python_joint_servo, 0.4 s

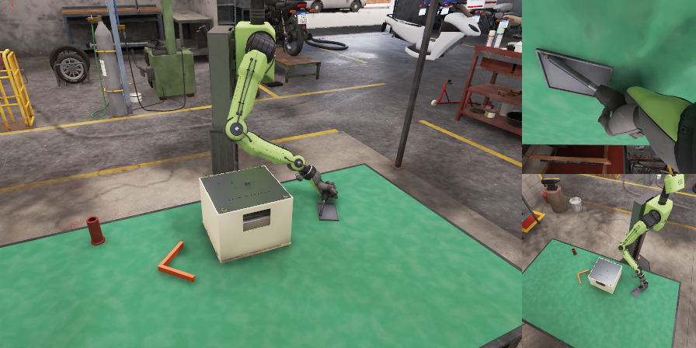R joints -24 31 91 -14 -127, 417 -407 54, 95 -32 1, 9 24 -97, 0, tips 35 64 102, 20 38 67, 5 37 67, -10 34 61. Torso joints 788. Base. Camera 124 -1666 846, -3 87 -49, 100 4 1
arm.servo_j([-0.421, 0.536, 1.585, -0.237, -2.225])
arm.gripper.move(0.000)
arm.move_thumb(0.035, 0.064, 0.102)
arm.move_index(0.020, 0.038, 0.067)
arm.move_middle(0.005, 0.037, 0.067)
arm.move_ring(-0.010, 0.034, 0.061)
torso.move(0.788)
base.move(0.000, 0.000, 0.000)

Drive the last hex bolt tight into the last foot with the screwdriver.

arm.servo_j([-0.426, 0.547, 1.575, -0.224, -2.212])
arm.move_thumb(0.034, 0.065, 0.102)
arm.move_index(0.021, 0.047, 0.058)
arm.move_middle(0.006, 0.045, 0.062)
arm.move_ring(-0.010, 0.043, 0.053)
base.move(0.000, 0.000, 0.001)
